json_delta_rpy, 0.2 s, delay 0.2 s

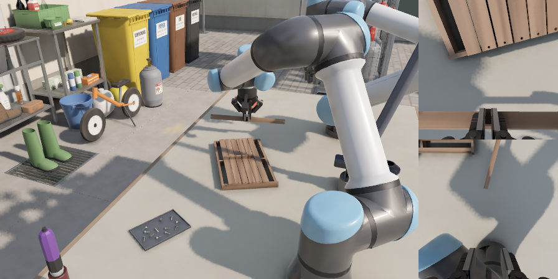R 220 -331 1023, -1 0 -100, 45 -89 0, 30. L 438 -238 862, 4 -22 -97, 98 19 0, 7. Camera 72 1046 1454, 34 -82 -47, -93 -38 -2

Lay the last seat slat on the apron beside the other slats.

{"left": {"position": {"x": 2.5, "y": 15.8, "z": 2.8}, "rotation": {"roll": 4.2, "pitch": 1.4, "yaw": 6.9}, "grip": 0.00}}
